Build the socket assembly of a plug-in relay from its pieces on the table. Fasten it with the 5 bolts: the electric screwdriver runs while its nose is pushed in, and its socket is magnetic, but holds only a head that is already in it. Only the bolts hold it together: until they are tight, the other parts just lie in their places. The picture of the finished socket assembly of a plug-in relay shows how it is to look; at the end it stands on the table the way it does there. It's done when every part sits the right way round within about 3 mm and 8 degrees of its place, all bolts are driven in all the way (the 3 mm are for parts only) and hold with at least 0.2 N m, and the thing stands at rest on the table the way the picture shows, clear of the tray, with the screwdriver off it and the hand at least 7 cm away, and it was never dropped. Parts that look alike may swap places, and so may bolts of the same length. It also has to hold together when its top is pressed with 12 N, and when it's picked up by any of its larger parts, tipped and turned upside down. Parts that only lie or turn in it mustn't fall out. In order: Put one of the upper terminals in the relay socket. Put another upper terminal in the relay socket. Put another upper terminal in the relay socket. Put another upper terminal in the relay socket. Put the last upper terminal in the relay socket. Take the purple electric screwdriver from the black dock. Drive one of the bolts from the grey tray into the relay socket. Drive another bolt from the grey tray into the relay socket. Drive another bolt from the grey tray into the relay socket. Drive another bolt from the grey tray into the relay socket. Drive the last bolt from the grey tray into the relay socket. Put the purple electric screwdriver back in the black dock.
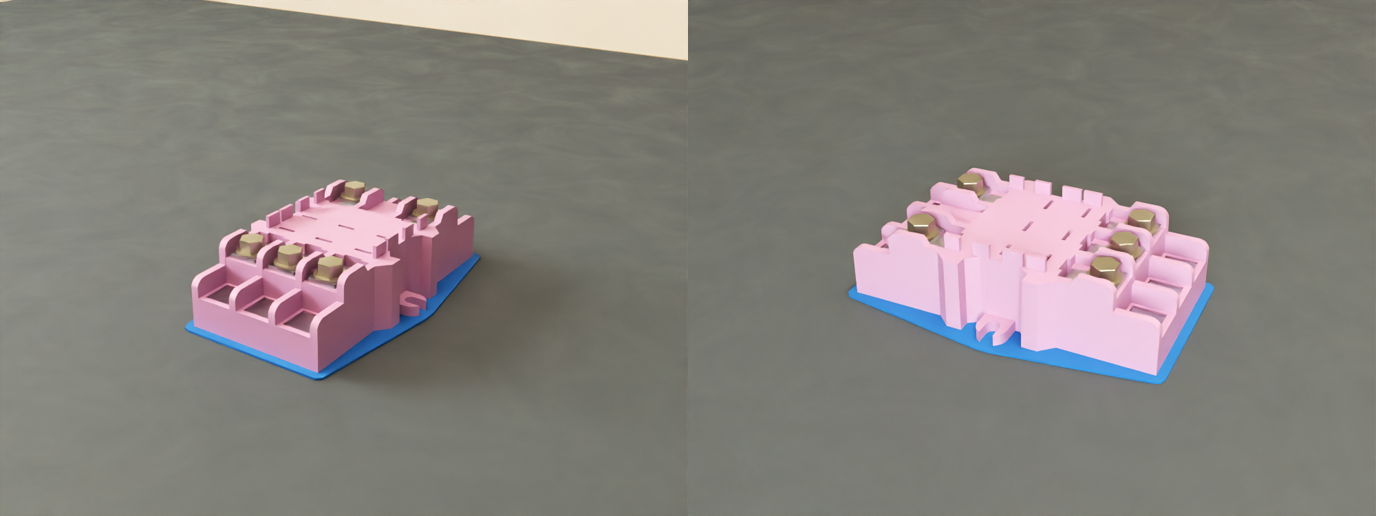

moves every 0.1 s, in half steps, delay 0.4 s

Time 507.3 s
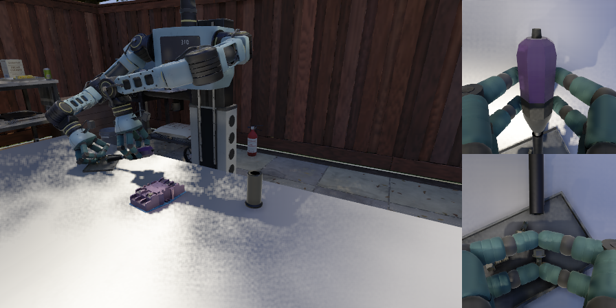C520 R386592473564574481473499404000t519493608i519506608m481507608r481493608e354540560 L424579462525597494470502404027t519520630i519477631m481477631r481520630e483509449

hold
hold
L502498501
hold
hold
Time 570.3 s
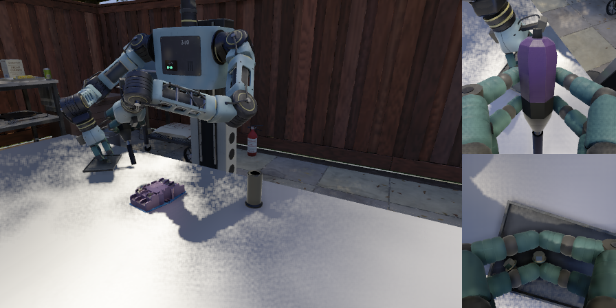C520 R387593484532593516546499411000t519494608i519506608m481507608r481494608e355538551 L418553459454559566583502555026t519520630i519477631m481477631r481520630e506540460

R502496501517500462500r500497502 L529536601465584502500e451454482
R502498501516500465500t500503500i500498500r500500502 L535534590468584506500e451456486
R502498501510500476500t500505500i500495500m500501502r500503502 L537532577470586509500e453460491
Rm500501501r500504501 L538530567473586513500e454458492
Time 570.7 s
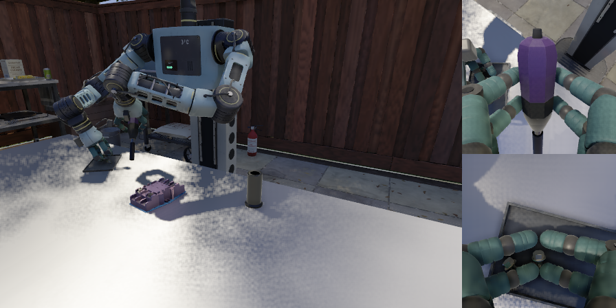C520 R387593484543588520544499410002t519491609i519509609m481508608r481492608e356538550 L418560481490576564599503512026t519520630i519477631m481477631r481520630e496536458

Rt500500499i500500499r500500501 L533534553476586517500
R504504502501500498500t500501498i500498497m500498499r500500499 L528538541477586519500
Rt500502497i500497496m500497498r500501498 L517542524481578519500
Rm500497499 L503542513484570519500
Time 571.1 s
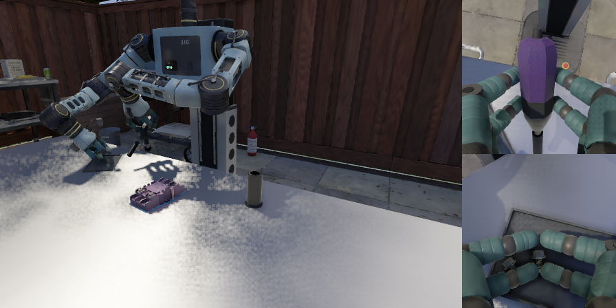C520 R387592484559575528544499410000t519493609i519508609m481509608r481492608e358539545 L424567496516588545593502462026t519520630i519477631m481477631r481520630e488528455

R502502501i500497498r500502499 L490534502490548515500
Rt500502499r500502500 L484520496495528509500
L482510491
L479506489499504502500
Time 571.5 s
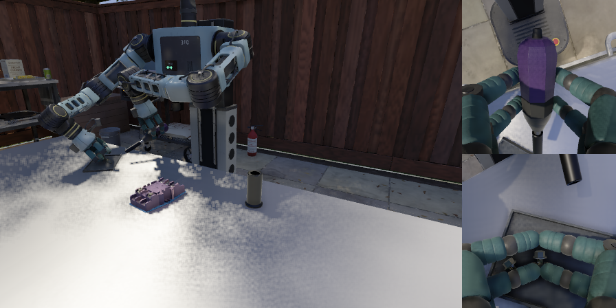C520 R388592484561574528544498410000t519494609i519507608m481509607r481493607e358539545 L429573503523594523566502425026t519520630i519477631m481477631r481520630e482525456

L477506488
L479506489
L486504493
hold
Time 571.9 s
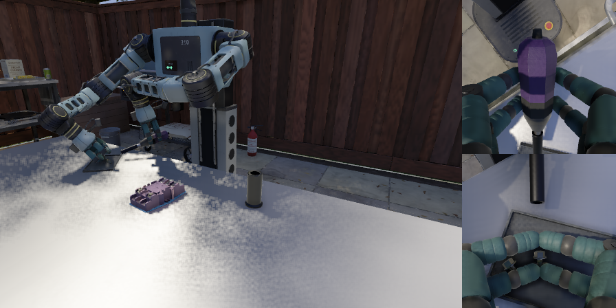C520 R388592484561574529544498410000t519494608i519507608m481508607r481494607e358539545 L426579503521597511543501410026t519520630i519477631m481477631r481520630e479525457

hold
hold
hold
hold
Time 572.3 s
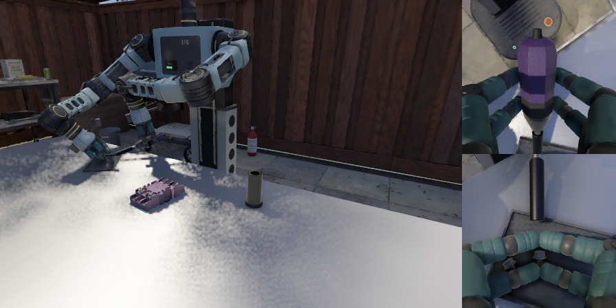C520 R388592484561574529544498410000t519494608i519507608m481508607r481494607e358539545 L423580501521597511542501409026t519520630i519477631m481477631r481520630e477524458

hold
hold
hold
hold
hold
Li500538479
hold
hold
hold
Lr500462477
hold
hold
hold
hold
hold
hold
hold
hold
hold
hold
hold
hold
hold
hold
hold
hold
hold
hold
hold
Li500538480
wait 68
Lm499538480
Lm499538480
Lm499538480
Lm499538480
Lm499538480
Lm499538480
Lm499538480r499462477
Lm499538480r499462477
Lm499538480r499462477
Lm499538480r499462477
Lm499538480r499462477
Lm499538480r499462477
Lm499538480r499462477
L496496498m499538480r499462477
L489498495501502498500m499538480r499462477
L484498492502502496500m499538480r499462477
L481498488i499539480m499538480r499462477
L483498489501500498500i499539480m499538480r499462477
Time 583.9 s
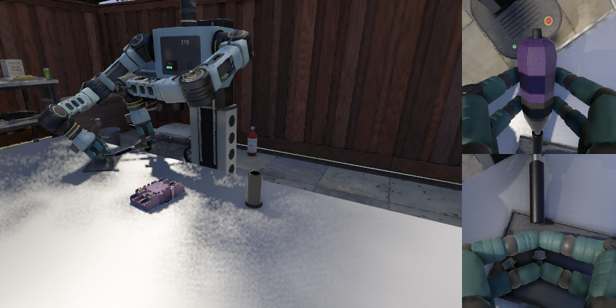C520 R388592484561574529544498410000t519494608i519507608m481508607r481494607e358539545 L422580501521597511542501409026t519520630i519477631m481477631r481520630e477524458

L485500490i499539480m499538480r499462477
L487500491t500475488m499539480r499462477
L486500493500500500500m499539480r499462477
L488500494i499539479m499539479r499462477
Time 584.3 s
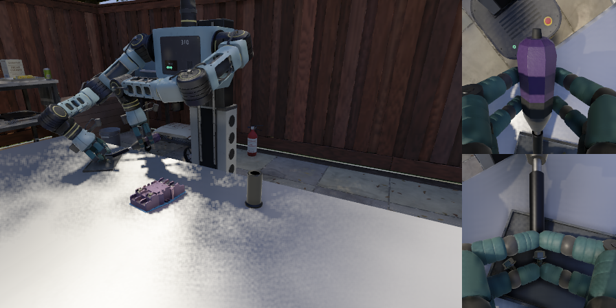C520 R388592484561574529544498410000t519494608i519507608m481508607r481494607e358539545 L419581499523597512541501409026t519520630i519477631m481477631r481520630e475524459

L489502495i499539479m499539479r499463477
L493500496i499539479m499539479r499463477
L493500496i499539479m499539479r499463477
L491500495i499539479m499539479r499463477
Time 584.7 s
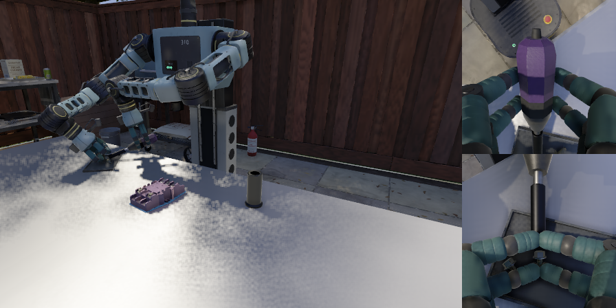C520 R388592484561574529544498410000t519494608i519507608m481508607r481494607e358539545 L417581498523597512541501409026t519519630i519476631m481477631r481520630e473524460

L488500494i499539479m499539479r499463477
L488498494i499539479m499539479r499463477
L488500494i499539479m499539479r499463477
L489500495i499539479m499539479r499463477
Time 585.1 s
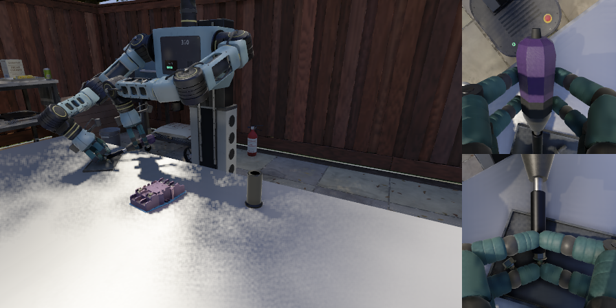C520 R388592484561574528544498410000t519494608i519507608m481508607r481494607e358539545 L415581497524596512542501409026t519519630i519476631m481477631r481519630e472523461

L491500495i499539479m499539479r499463477
L493500496i499539479m499539479r499463477
Li499540479m499539479r499463477
L502498501i499539479m499539479
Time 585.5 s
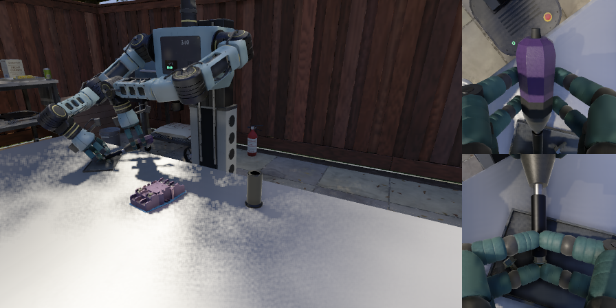C520 R387592484561574528544498410000t519494608i519507608m481507607r481494607e358539545 L414582496524596512542501409026t519519630i519476631m481477631r481519630e471523462

L507496504i499539479m499539479
L510496503i499540479m499539479
L508496502i499540479m499539479
Li499540479m499539479
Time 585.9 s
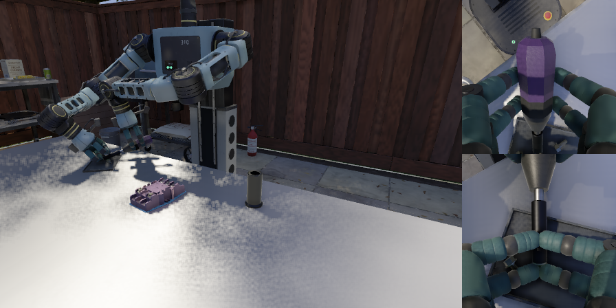C520 R387592484561574528544498410000t519494608i519507608m481507606r481493607e358539545 L413582495523596512542501409026t519519630i519476631m481477631r481519630e470523462

Li499540479m499539479
Li499540479m499539479
Li499540479m499539479
Li499540479m499539479
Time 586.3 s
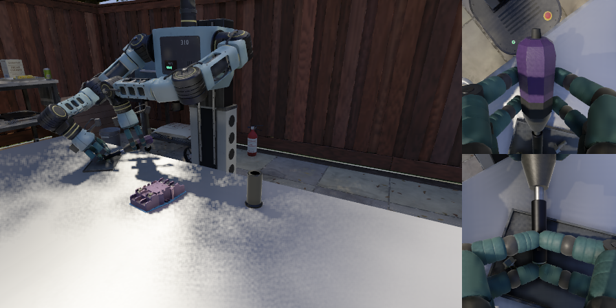C520 R387592484561574528544498410000t519494608i519507608m481507606r481493608e358539545 L413582496523597512542501409026t519519630i519476631m481477631r481519630e471523462

Li499540479m499539479
Li499540479m499539479
Li499540479m499539479
Li499540479m499539479
Li499540479m499539479
Li499540479m499539479
Li499540479m499539479r499463478
Li499540479m499539479r499463478
Li499540479m499539479r499463478
Li499540479m499539479
Lt500476489i499540479m499539479r499463478
Li499540479m499539479r499463478
Li499540479m499539479r499463478
Li499540479m499539479r499463478
Li499540479m499539479r499463478
Li499540479m499539479r499463478
Li499540479m499539479r499463478
Li499540479m499539479r499463478
Li499540479m499539479r499463478
Li499540478m499539478r499463477
Li499540478m499539478r499463477
Li499540478m499539478r499463477
Li499540478m499539478
Li499540478m499539478
Li499540478m499539478
Li499540478m499539478
Li499540478m499539478
Li499540478m499539478
Li499540478m499539478
Li499540478m499539478r499463478
Li499540478m499539478r499463478
Li499540478m499539478
Li499540478m499539478
Li499540478m499539478
Li499540478m499539478
Li499540478m499539478r499463478
Li499540478m499539478r499463478
Li499540478m499539478r499463478
Li499540478m499539478r499463478
Li499540478m499539478r499463478
Li499540478m499539478r499463478
Li499540478m499539478r499463478
Li499540478m499539478r499463478
Li499540478m499540478r499463478
Li499540478m499540478r499463478
Li499540478m499540478r499463478
Rt500500499i500499499m500500501r500501499 Li499540478m499540478r499463478
Rt500495501i500504501m500504502r500496501 Li499540478m499540478r499463478
Rt500492501i500508501m500507502r500493501 Li499540478m499540478r499463478
Rt500492501m500507502r500492502 Li499540478m499540478r499463478
Rm500507502r500492502 Li499540478m499540478r499463478
Rm500506503r500493503 Li499540478m499540478r499463478
Rm500506503r500494503 Li499540478m499540478r499463478
